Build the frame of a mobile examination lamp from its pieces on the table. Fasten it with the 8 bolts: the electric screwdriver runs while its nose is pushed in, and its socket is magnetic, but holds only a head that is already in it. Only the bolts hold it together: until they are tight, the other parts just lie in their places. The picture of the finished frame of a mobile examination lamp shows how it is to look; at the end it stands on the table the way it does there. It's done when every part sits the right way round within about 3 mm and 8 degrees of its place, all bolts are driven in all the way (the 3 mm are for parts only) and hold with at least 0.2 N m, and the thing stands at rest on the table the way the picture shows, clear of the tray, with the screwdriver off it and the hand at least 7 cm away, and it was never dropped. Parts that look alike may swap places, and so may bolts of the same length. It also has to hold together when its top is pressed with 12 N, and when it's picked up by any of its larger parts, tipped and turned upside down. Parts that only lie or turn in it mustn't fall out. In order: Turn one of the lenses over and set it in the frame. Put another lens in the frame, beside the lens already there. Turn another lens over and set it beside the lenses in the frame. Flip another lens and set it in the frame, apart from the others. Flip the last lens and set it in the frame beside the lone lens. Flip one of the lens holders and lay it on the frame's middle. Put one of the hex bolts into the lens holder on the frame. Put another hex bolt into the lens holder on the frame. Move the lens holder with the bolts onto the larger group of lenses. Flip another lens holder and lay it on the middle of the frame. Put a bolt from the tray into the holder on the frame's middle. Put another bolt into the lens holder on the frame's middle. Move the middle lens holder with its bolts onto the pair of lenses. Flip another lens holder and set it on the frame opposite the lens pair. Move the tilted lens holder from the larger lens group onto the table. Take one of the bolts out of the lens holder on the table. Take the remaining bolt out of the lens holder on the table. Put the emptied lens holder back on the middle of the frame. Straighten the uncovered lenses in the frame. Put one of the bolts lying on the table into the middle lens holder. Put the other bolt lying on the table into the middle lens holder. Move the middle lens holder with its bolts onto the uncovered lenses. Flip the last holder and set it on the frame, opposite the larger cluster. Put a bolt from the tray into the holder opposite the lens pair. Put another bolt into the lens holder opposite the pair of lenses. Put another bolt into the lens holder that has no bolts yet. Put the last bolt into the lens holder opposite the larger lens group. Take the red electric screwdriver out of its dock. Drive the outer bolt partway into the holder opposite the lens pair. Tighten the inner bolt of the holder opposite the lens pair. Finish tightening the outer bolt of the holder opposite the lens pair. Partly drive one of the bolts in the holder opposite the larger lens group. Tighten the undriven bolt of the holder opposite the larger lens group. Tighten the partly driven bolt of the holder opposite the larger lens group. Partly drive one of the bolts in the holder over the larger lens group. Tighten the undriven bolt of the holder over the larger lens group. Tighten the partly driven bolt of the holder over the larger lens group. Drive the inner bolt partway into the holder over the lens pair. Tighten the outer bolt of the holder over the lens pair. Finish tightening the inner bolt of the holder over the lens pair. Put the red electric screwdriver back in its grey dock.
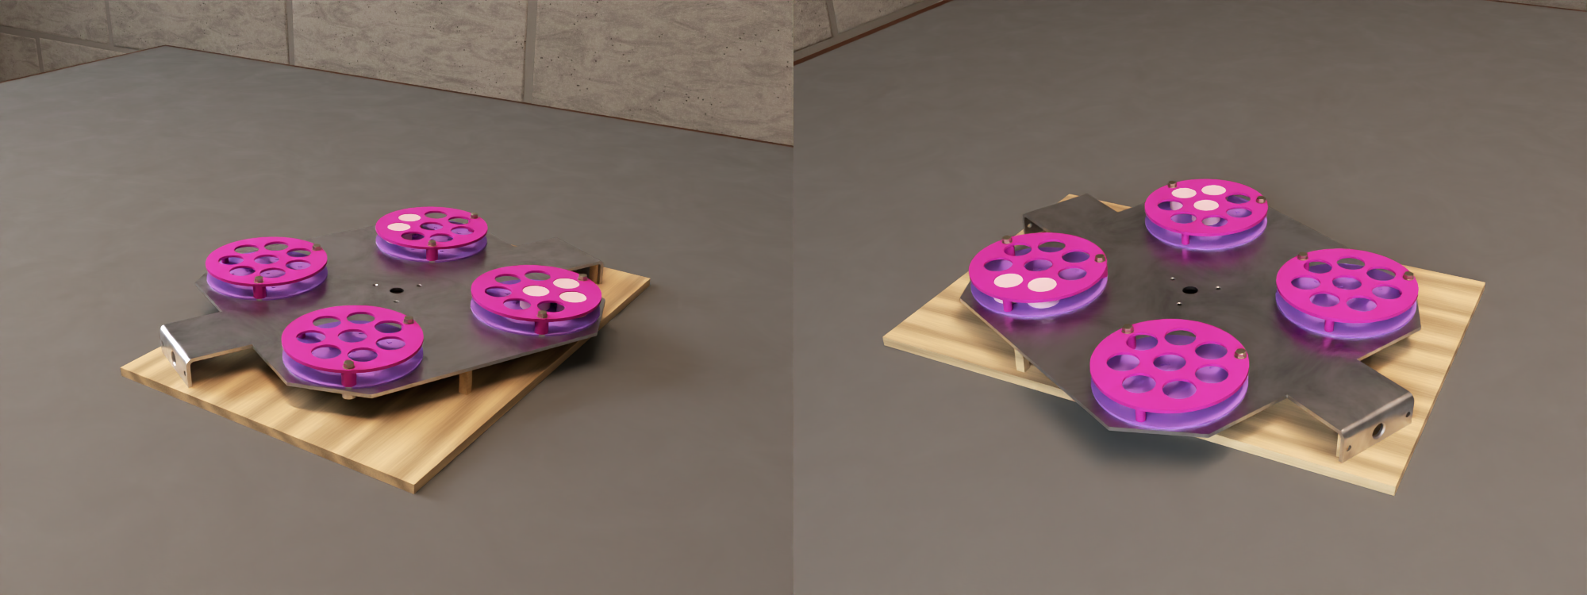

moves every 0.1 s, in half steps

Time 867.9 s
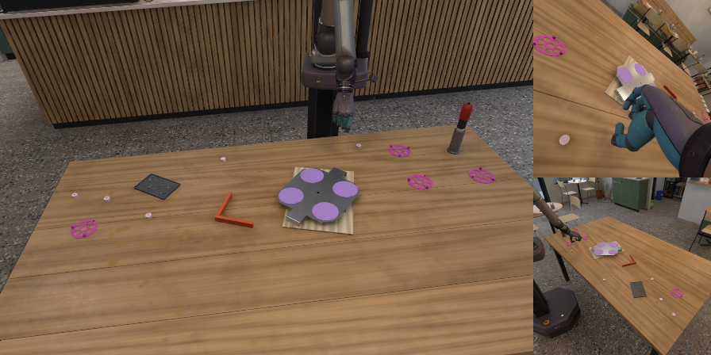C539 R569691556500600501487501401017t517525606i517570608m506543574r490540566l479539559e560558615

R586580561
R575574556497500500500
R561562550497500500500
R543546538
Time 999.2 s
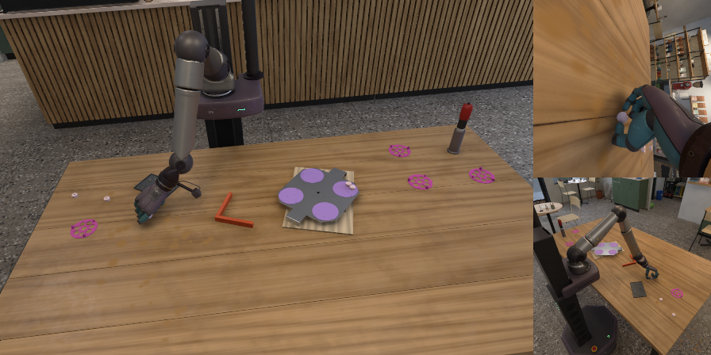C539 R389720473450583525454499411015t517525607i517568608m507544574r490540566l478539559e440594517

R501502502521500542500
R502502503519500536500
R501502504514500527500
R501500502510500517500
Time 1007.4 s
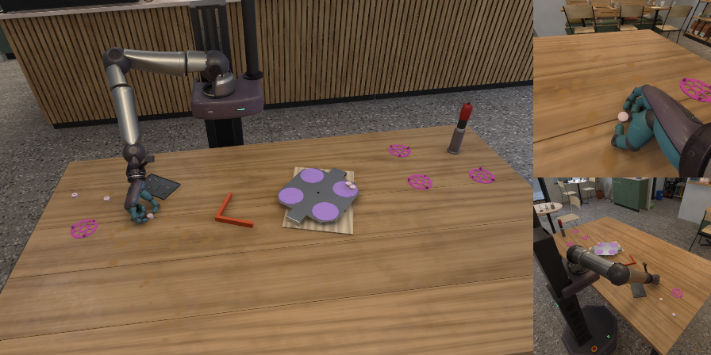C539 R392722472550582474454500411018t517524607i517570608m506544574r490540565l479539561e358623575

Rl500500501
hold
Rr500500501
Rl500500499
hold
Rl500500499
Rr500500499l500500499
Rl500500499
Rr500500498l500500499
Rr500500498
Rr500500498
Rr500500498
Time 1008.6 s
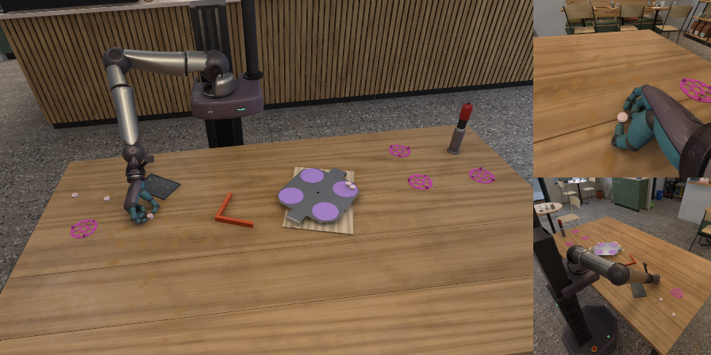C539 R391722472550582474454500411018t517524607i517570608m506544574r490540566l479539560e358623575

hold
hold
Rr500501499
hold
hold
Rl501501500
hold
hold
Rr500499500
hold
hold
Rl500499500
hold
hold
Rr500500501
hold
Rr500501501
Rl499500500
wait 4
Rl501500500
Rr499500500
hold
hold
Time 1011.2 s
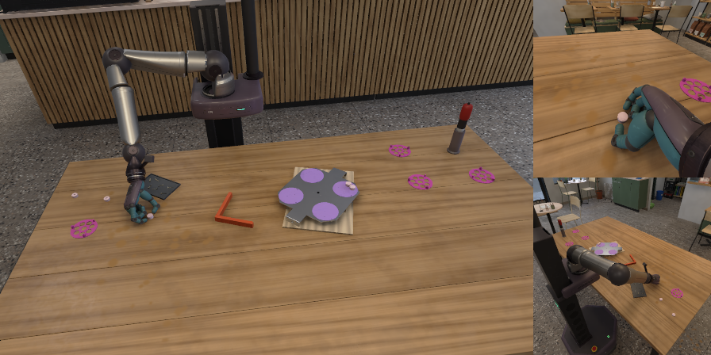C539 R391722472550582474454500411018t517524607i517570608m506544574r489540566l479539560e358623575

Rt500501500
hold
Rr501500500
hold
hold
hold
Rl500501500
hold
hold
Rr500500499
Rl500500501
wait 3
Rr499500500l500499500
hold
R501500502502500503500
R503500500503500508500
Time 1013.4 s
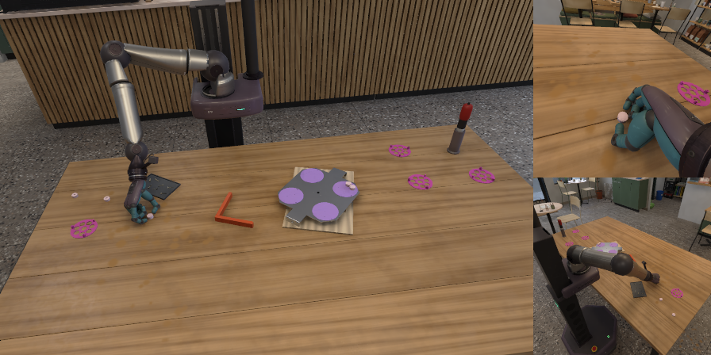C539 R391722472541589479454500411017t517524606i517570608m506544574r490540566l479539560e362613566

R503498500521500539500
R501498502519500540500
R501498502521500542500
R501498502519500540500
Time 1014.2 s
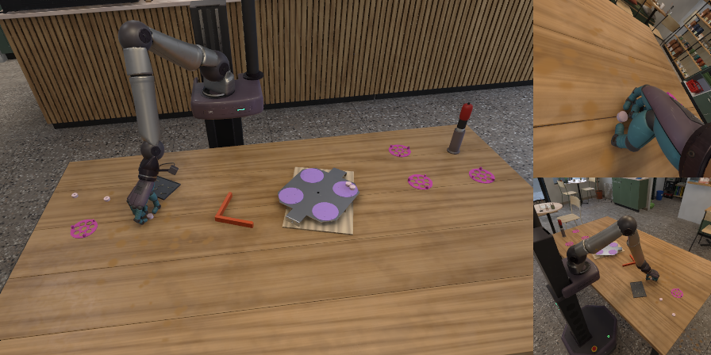C539 R390722473503600498454500411017t517524606i517569607m506544574r490540566l479539560e396590536

R500500500503500508500
hold
hold
hold
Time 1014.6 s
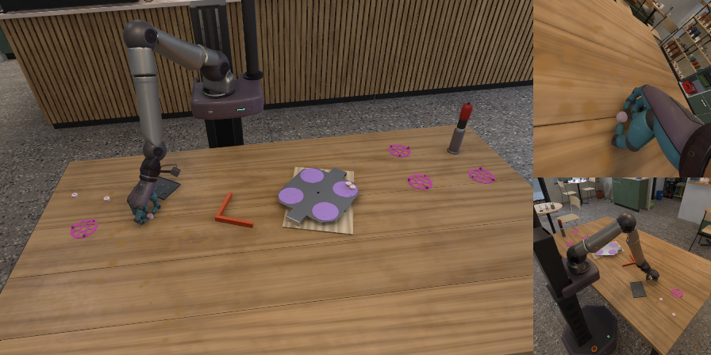C539 R390722473500600500454500411017t517524606i517569607m506544574r490540566l479539560e399589534

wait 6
Ri500501501
hold
hold
Rt501505500i501496500
hold
Ri500495500
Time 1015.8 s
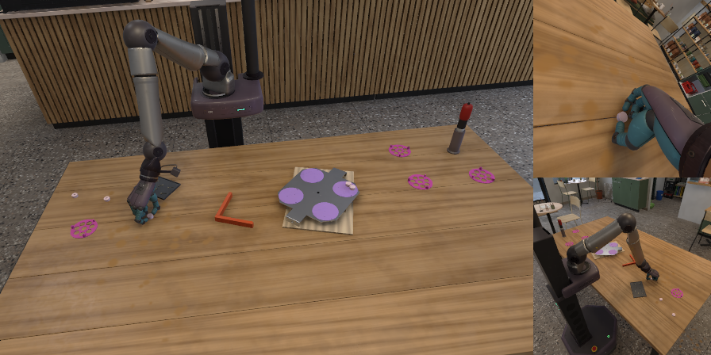C539 R390722473500600500454500411011t517528606i518566607m506544574r490540566l479539560e399589534

R500500503t500502500i500495500
hold
Rt500502500i501496500
Rt500499500i500499500
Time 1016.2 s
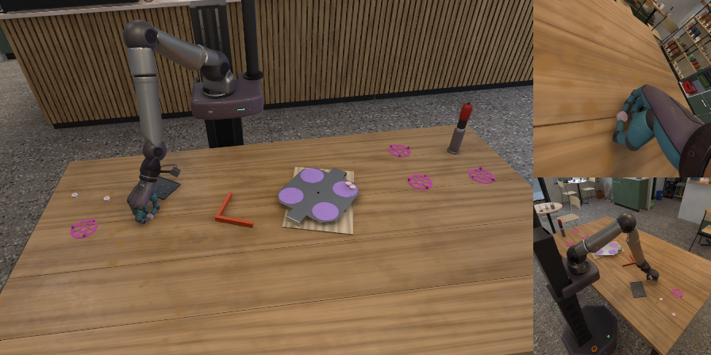C539 R390722473500600500454500411008t517530607i518562608m506544574r490540566l479539560e399589534

Rt500501499i500498499m500500497r500500498l500501498
Rr500500497l501500497
Rt500504499i500497499m500500497l501500497
Rm500500497r500500497l501500497
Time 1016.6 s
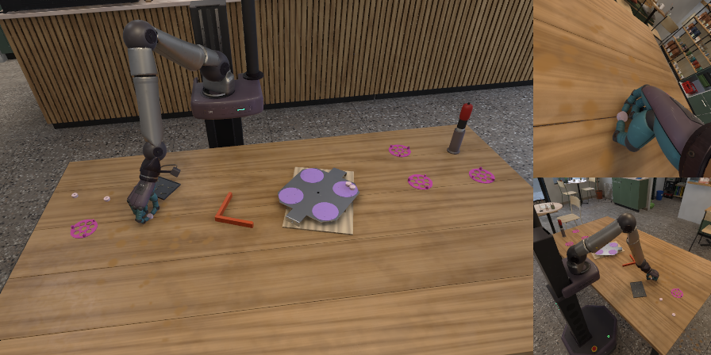C539 R390722473500600500454500411008t517530606i518562607m507544571r491540563l479539557e399590534

Rm500500497r500500497
Ri501496499m500500497r500500497l500501498
Rm500500497r499501498l500501498
hold
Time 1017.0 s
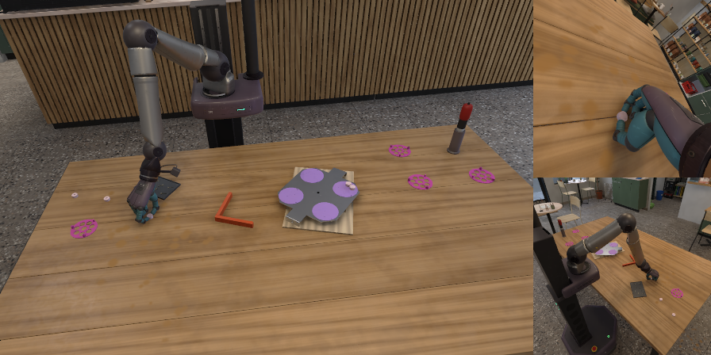C539 R390722473500600500454500411007t517531606i518562607m507544567r490540560l479540554e399589534

R501500502m500501498r500501499l500501499
Ri500496499r500501499
hold
Rr500501499
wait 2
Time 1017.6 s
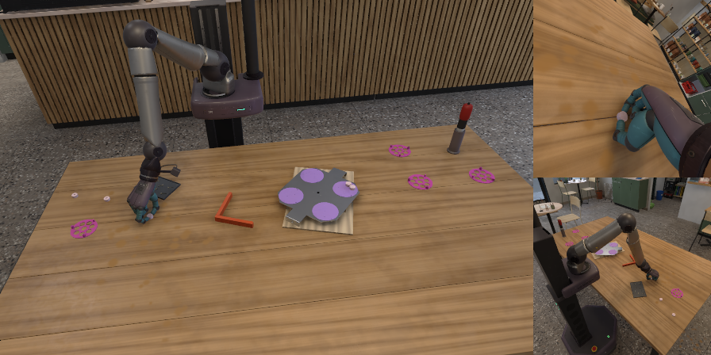C539 R390722473500600500454500411007t517531606i518562608m507545565r490542558l479541553e399589534

Rt501502499
hold
hold
hold
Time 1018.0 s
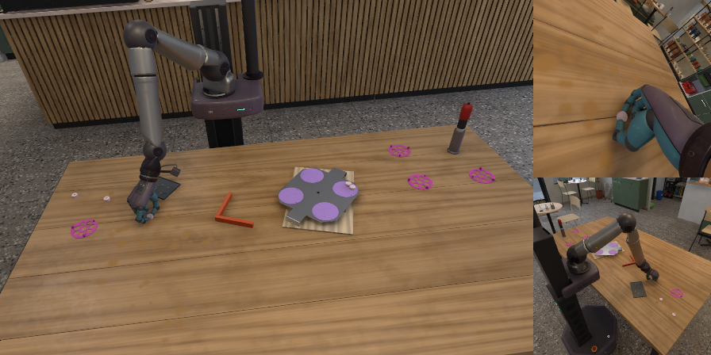C539 R390722473500600500454500411008t518531607i518562608m507545565r490542558l479541553e399589534

R501496502
R501492502
R504482502
R510472503500498500500
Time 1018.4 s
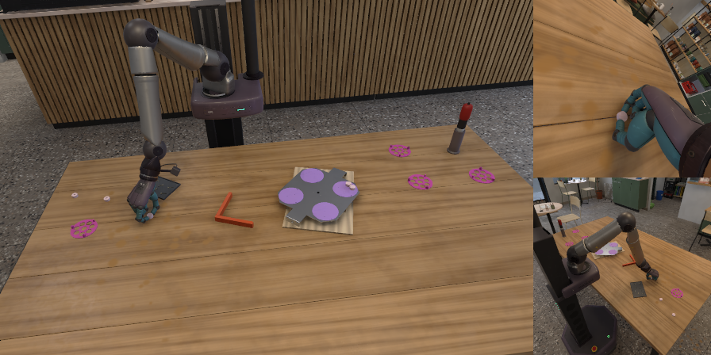C539 R390721473500600500454500411008t518531607i518562608m507545565r490542558l479541553e400589534

R526464506500496500500
R547458508500492500500
R574460513500488500500t499502498e537460510
R595462515500484500500
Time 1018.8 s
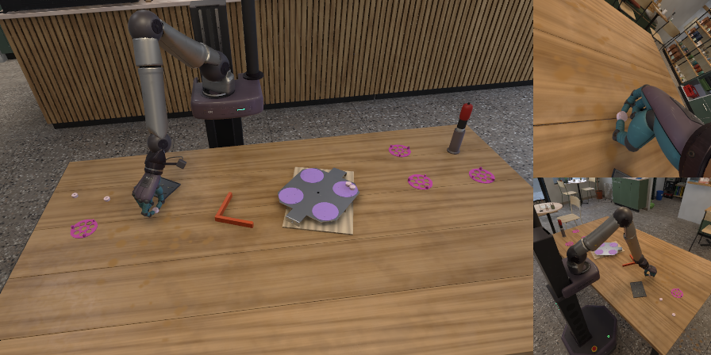C539 R398715474500600500458500409007t518531606i518562608m507545565r490542558l479541553e404583536

R615466518500480500500
R625470518500478500500t500502499i501496498
R634472521500478500500
R638476521500478500500e563474499
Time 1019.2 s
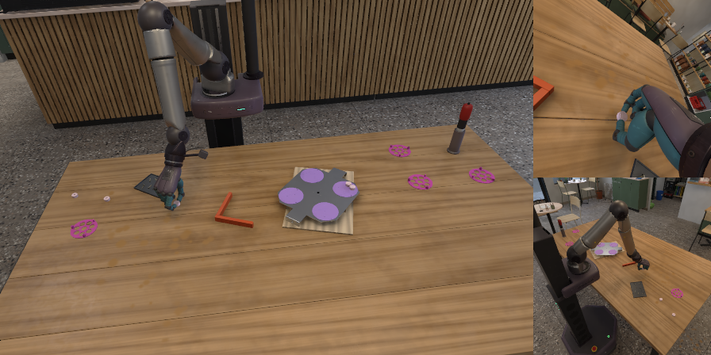C539 R417710476500600500469500405007t518531606i518562608m507545565r490542558l479541553e413578536

R641478524500478500500
R641482524500476500500
R641484524500476500500
R638486523500476500500
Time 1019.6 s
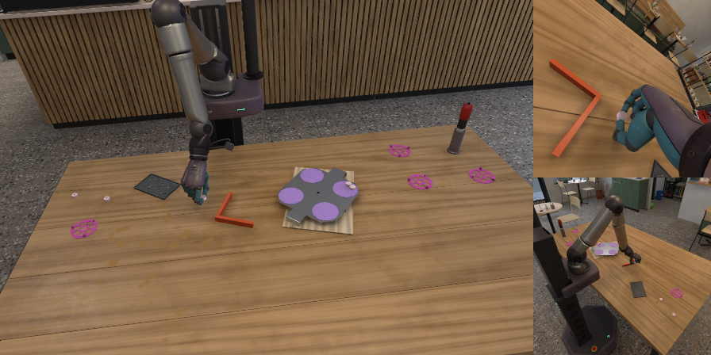C539 R440708479499600500481500402007t518531606i518562608m507545565r490542558l479541553e423574535

R640486522500476500500
R640488522502476499500e573492494
R641488521502476499500
R640490522500476500500
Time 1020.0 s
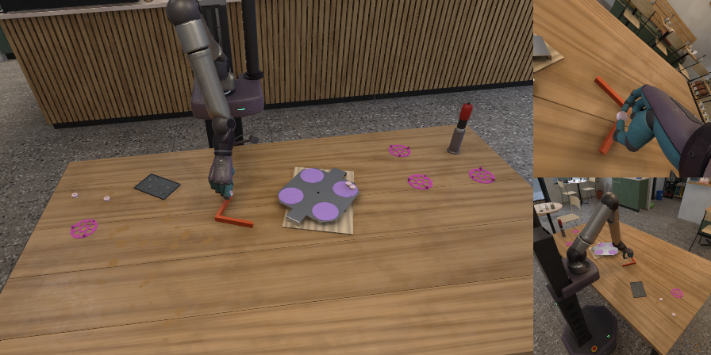C539 R462706482500600500494500400007t518531606i518562608m507545565r490542558l479541553e435573534

R640490522499476498500
R639492525499476498500
R640494527499476498500e572508500
R640496527500476500500
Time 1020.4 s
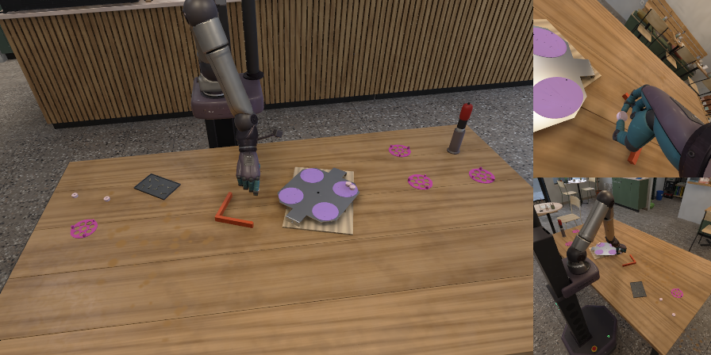C539 R484705486500600500507500400007t518531606i518562608m507545565r490542558l479541553e447573534

R641498524500476500500
R641498524500476500500e573516499
R640498522500476500500
R640498522499476498500
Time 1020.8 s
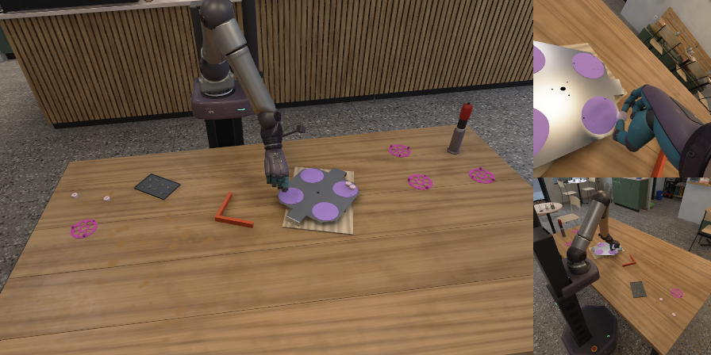C539 R506705489499600500520500402007t518531606i518562608m507545565r490542558l479541553e459575534

R640500522499476498500
R640502522499476498500
R640504522500476500500
R640504522500478500500e566538496
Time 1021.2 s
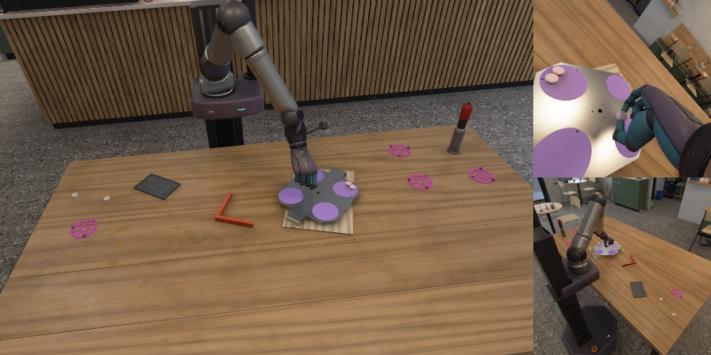C539 R529705491499600500532500405007t518531606i518562608m507545565r490542558l479541553e471579535

R640508522500478500500t500501499
R636512520500478497500
R623514520500478497500
R605514515499482498500
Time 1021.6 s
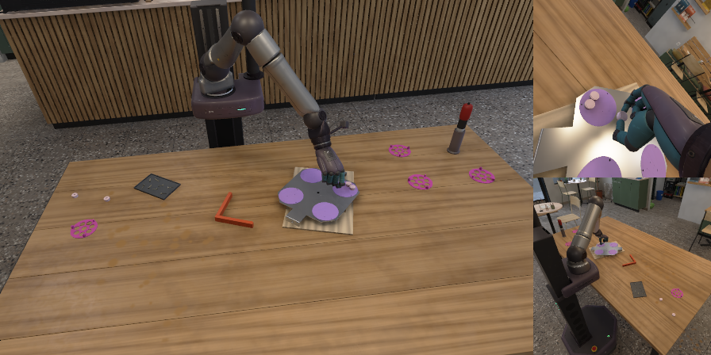C539 R550708494500600500543500410007t518531606i518562608m507545565r490542558l479541553e480586533

R578510513499486498500
R554506510499490498500
R532502507
hold
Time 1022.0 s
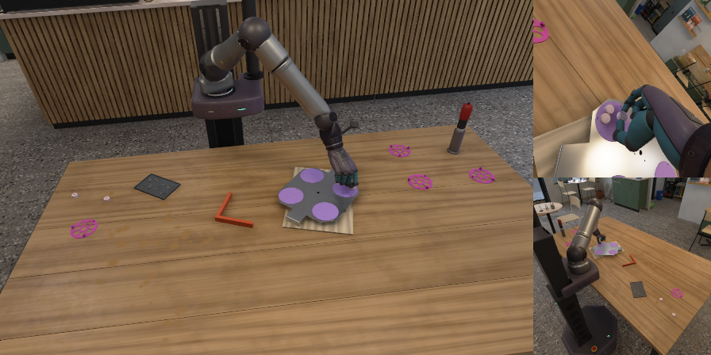C539 R559709495500600500548500412007t518531606i518562608m507545565r490542558l479541553e485591533

hold
hold
hold
Ri501496498
hold
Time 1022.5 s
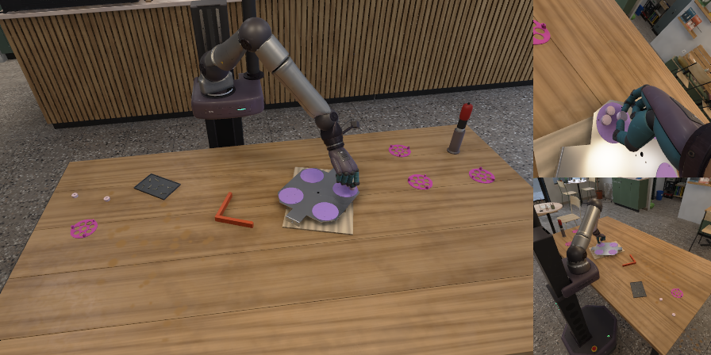C539 R559709495500600500548500412007t518531606i518561608m507545565r490542558l479541553e486591533

hold
hold
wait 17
Rt500501500
hold
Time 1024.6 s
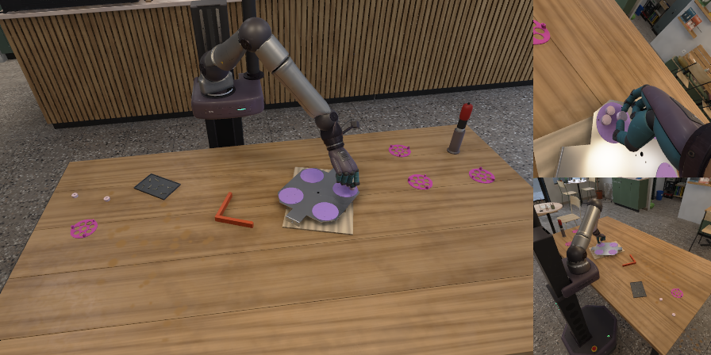C539 R559709495500600500548500412007t518531607i519561608m507545565r490542558l479541553e486591533

hold
hold
hold
hold
hold
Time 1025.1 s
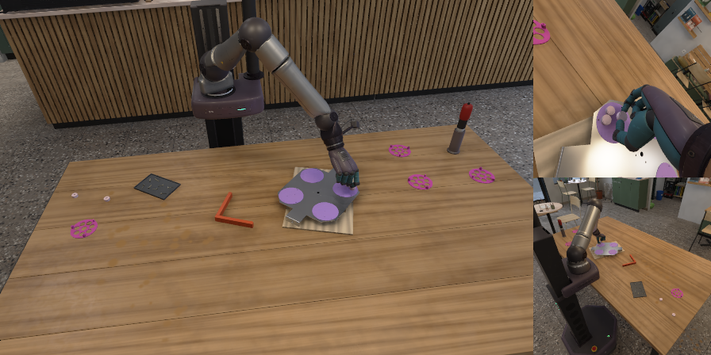C539 R559709495500600500548500412008t518531607i519561608m507545565r490542558l479541553e486591533

hold
Rt500502499
hold
hold
Ri500496498
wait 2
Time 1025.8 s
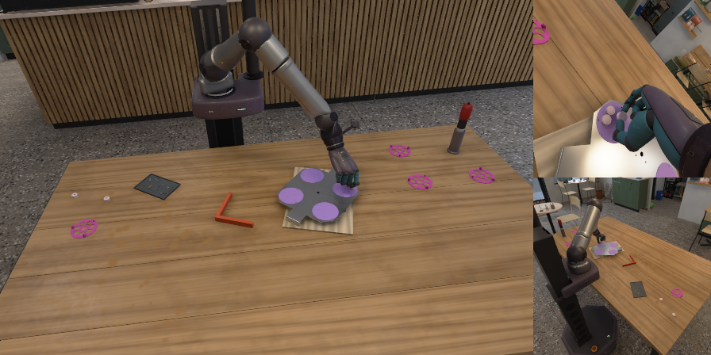C539 R559709495500600500548500412007t518531607i518561607m507545565r490542558l479541553e486591533

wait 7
R497502502
R497508502498500501500
R494518502498500504500
R494526502
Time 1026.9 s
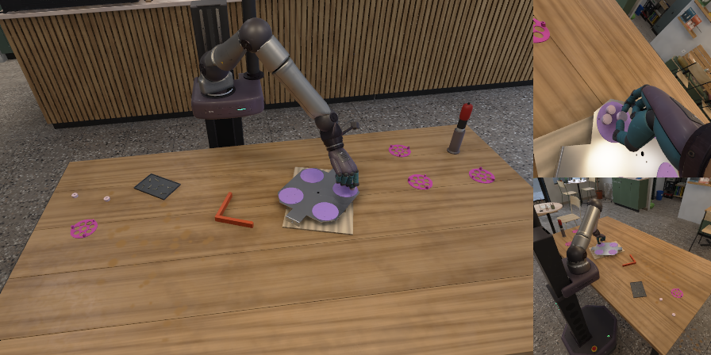C539 R559710495500600499548500412007t518531607i518561607m507545565r490542558l479541553e486592533

R494528502498500504500
R496524501
R497516502
R498510501
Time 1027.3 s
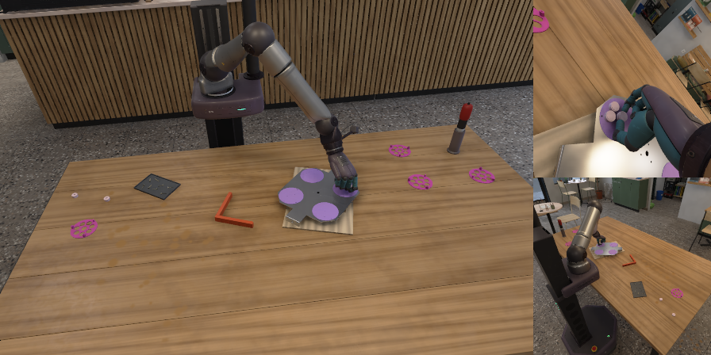C539 R558714495498600499548500412007t518531607i518561607m507545565r490542558l479541553e488594532

R498506501
hold
hold
hold
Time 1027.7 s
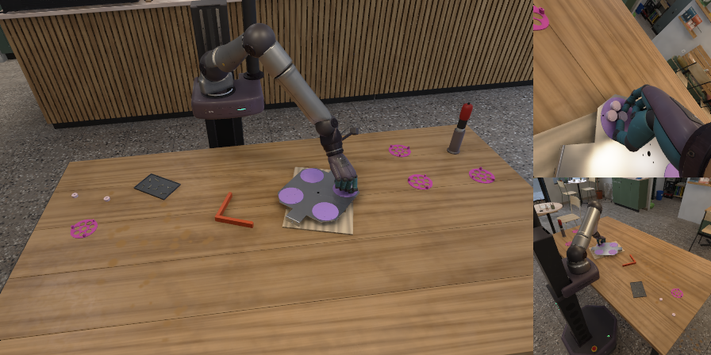C539 R558715495498600498548500412007t518531607i518561607m507545565r490542558l479541553e489595532

hold
hold
hold
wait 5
Rt499502498
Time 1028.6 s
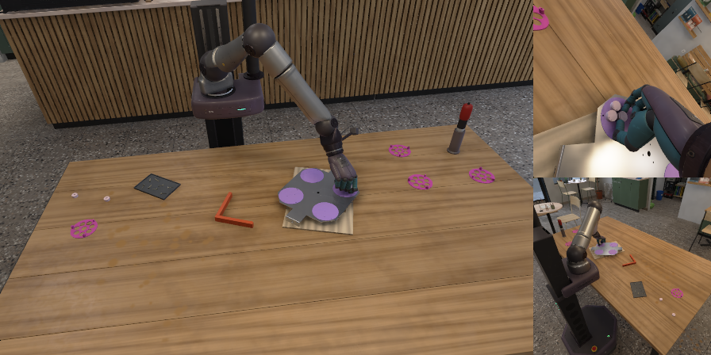C539 R558715495498600498548500412007t518531607i518561607m507545565r490542558l479541553e489595532

hold
hold
hold
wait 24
Ri500497499
